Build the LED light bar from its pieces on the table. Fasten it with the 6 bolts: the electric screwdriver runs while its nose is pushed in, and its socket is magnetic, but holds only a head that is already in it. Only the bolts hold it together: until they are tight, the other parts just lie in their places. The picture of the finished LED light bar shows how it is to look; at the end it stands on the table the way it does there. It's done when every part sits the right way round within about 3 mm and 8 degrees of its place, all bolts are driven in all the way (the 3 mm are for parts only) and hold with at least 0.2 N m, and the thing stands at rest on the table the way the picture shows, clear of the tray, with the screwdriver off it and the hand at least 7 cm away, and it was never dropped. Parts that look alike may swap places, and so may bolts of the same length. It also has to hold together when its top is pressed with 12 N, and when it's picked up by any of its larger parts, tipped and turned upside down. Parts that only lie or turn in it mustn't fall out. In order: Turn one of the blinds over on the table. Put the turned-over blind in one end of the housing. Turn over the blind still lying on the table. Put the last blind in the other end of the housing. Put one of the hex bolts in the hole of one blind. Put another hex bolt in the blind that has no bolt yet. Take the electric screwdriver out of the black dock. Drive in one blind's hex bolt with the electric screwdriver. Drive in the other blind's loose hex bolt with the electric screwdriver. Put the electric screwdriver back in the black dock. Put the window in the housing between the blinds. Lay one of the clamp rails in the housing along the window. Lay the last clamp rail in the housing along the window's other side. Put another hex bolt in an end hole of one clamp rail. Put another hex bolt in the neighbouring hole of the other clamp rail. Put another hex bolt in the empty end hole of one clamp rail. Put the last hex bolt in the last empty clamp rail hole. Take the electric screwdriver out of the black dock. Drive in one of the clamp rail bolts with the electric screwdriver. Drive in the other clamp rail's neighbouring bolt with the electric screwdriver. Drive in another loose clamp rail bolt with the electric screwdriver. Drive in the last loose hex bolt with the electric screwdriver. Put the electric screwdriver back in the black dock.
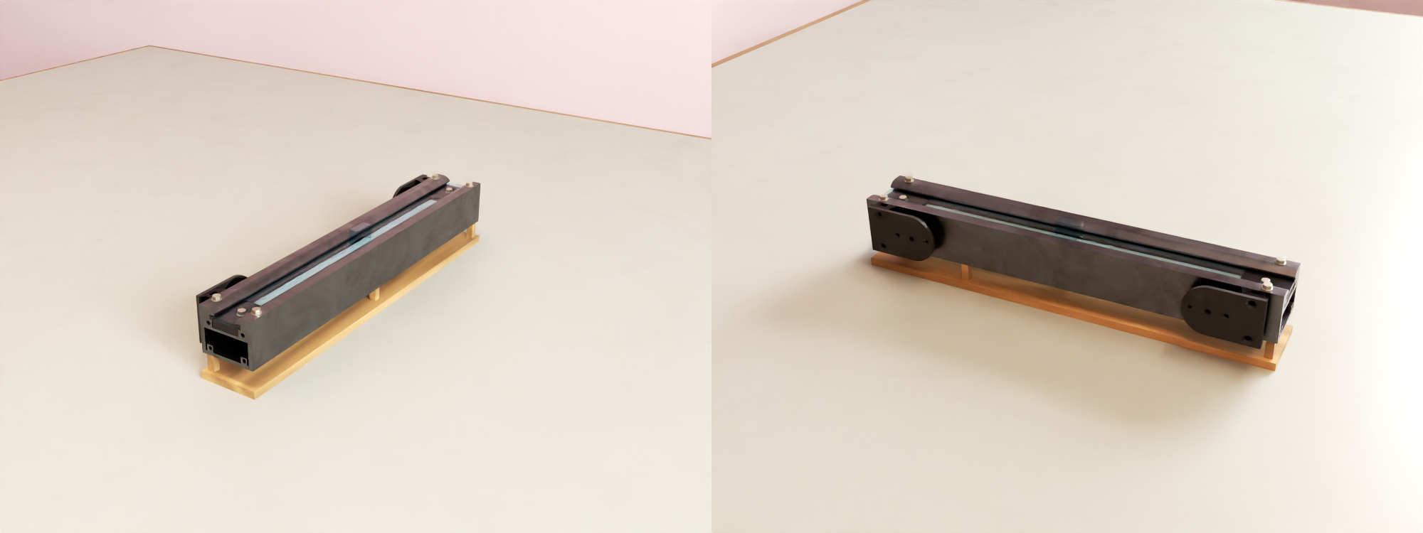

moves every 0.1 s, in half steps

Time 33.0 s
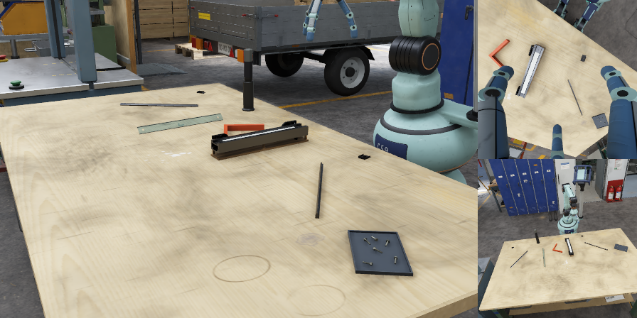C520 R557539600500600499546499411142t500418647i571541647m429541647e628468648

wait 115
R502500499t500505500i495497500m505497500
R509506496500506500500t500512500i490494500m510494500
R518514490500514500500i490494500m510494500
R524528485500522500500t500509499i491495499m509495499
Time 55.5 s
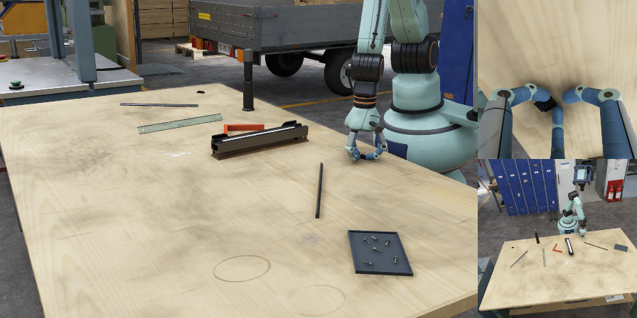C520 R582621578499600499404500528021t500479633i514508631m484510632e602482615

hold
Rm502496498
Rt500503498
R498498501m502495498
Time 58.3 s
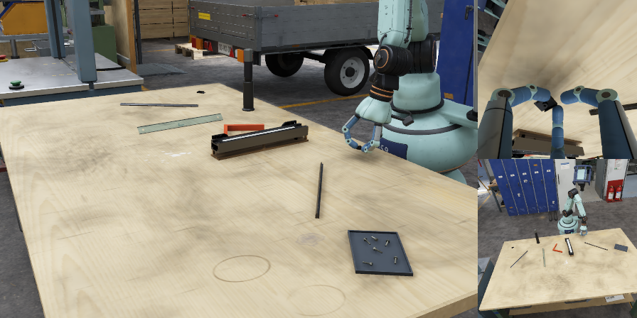C520 R583615579473596500432481430020t500480633i512507631m484510633e609478618

R501490502520440515500
R503490501522442515500
R502490499522442515500
R502490499523444514500
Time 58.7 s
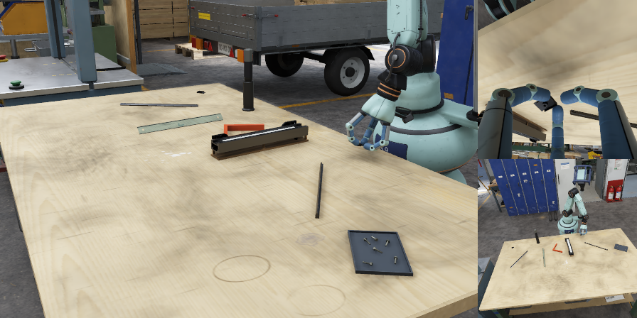C520 R583612579462593501471489405020t500480633i512507631m484510633e612477618

R502490499526444515500
R502488499529444516500
R503488501531446515500
R503490503532446514500t500503499
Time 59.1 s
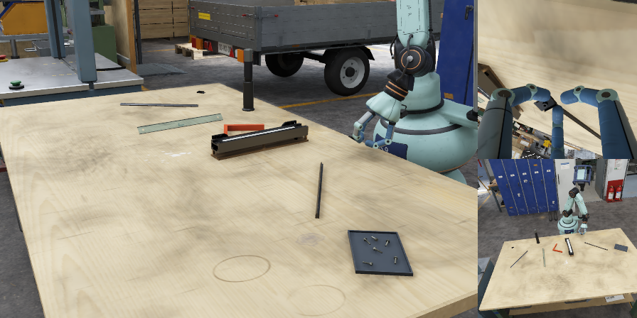C520 R583610579451587502514510401020t500480633i512507631m484510633e614477617

R502492506532448514500
R502492504534448514500
R501490502537448515500
R502490504537450515500
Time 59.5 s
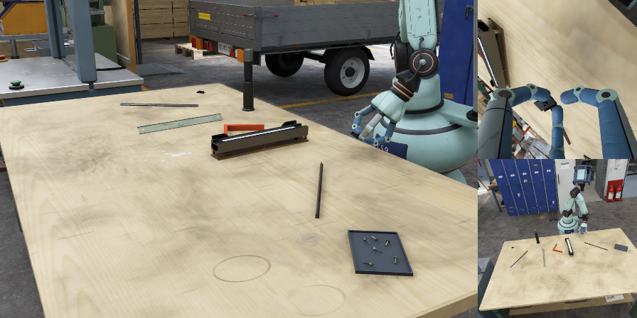C520 R583607580441581503548538421020t500480633i512507631m484510633e615478614

R503492503539452514500
R503494503541454515500
R503496503541454515500t500503498
R502496504543456514500
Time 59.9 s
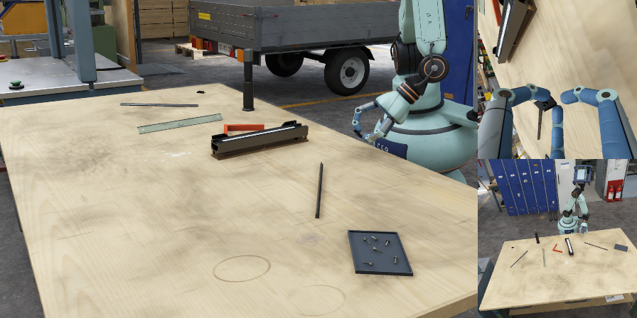C520 R583606581432573503565563457020t500480633i512507631m484510633e617479610

R502494504545456513500
R503496501547458512500
R503498503548458514500
R502498504548460514500
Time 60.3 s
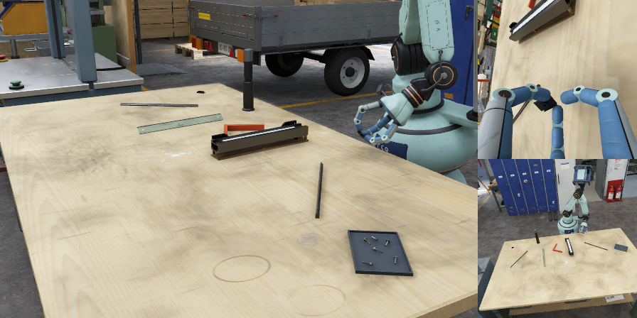C520 R584605582423564504564577504020t500480633i512507631m484510633e619482604

R502498504549462514500
R503500503552464515500
R503502501552464515500
R501504502554466514500
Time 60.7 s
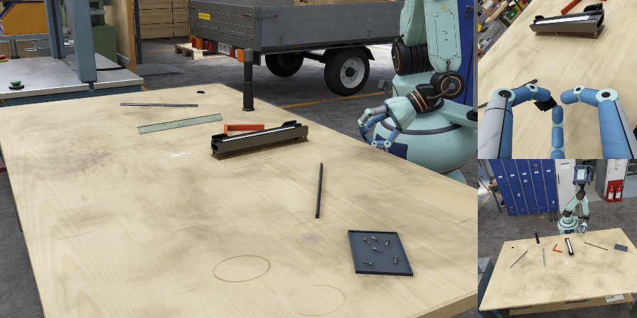C520 R584605582416554504549572550020t500480633i512507631m484510633e622486597

R502504504554468514500
R502506504554470514500
R503506503556472513500
R503508501556474513500
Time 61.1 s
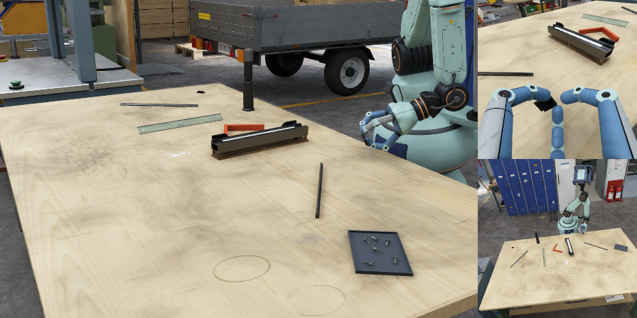C520 R584605583411545505530551581020t500480633i512507631m484510633e625492589

R503508501558474514500
R501508502558476514500
R501508502558480512500
R500508500558482512500
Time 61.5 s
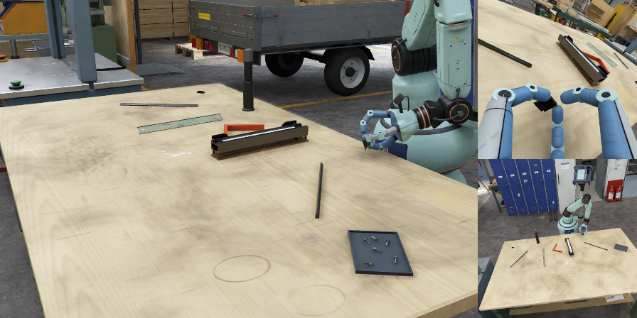C520 R584607583405532506508507599020t500480633i512507631m484510633e628501580

R500508500560482513500
R500508500560484513500
R501508502560486513500
R501506502550488511500
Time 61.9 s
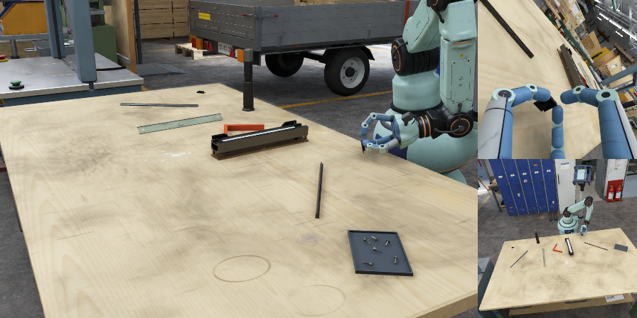C520 R584608583402520506498463593020t500480633i512507631m484510633e630510573

R500506500538492508500
R500510500521496504500
R501514502
R502512499
